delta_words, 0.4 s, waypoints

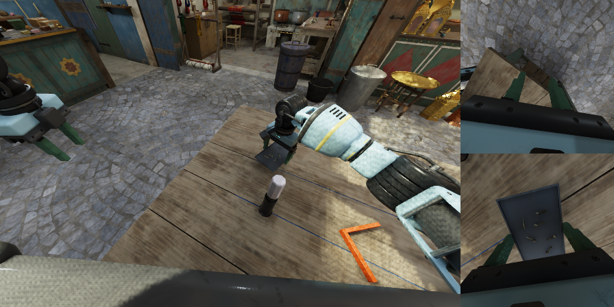R 185 467 410, 0 100 0, -65 0 76, 96. L -414 290 271, 0 100 0, 1 0 100, 46. Base. Head 4 49. Camera 546, 0 75 66, 100 0 0

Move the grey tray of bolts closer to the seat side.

R up 61 close 11 L near 1 B500500500
